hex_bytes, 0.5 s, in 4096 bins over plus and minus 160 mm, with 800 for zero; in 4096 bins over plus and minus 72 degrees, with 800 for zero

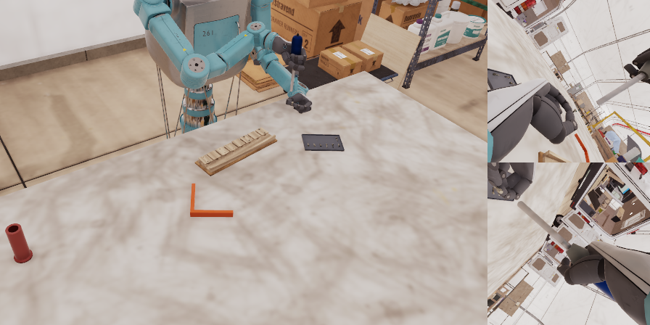R 235 744 1420, 23 5 -97, 97 2 23, 0, tips 37 63 103, 19 34 73, 6 33 72. L 231 933 1461, -66 -24 -71, -73 2 68, 0, tips 18 -40 106, 19 -52 108, 7 -44 70. Base. Camera 1060, 4 64 77, 100 -6 0

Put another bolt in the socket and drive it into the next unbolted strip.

91F82A897867802802FFF8008008008008008008008008007F97F37F68797FB81DFFF800800800800800800800800800800800800
